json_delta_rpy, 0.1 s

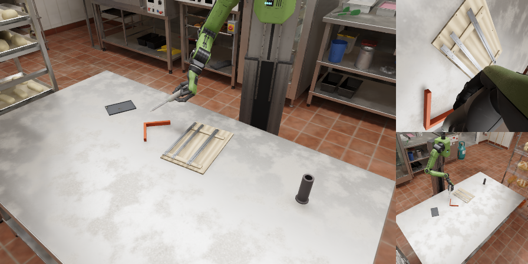R 389 -370 147, 33 -78 -53, 60 61 -52, 21, tips 16 22 124, 24 57 125, 6 59 125, -11 44 56. Base. Camera 1537 94 845, -77 -24 -59, -30 95 0

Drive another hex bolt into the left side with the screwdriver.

{"arm": {"position": {"x": 2.8, "y": 11.4, "z": 2.4}, "rotation": {"roll": 2.8, "pitch": -0.5, "yaw": -2.3}, "grip": 0.06}}
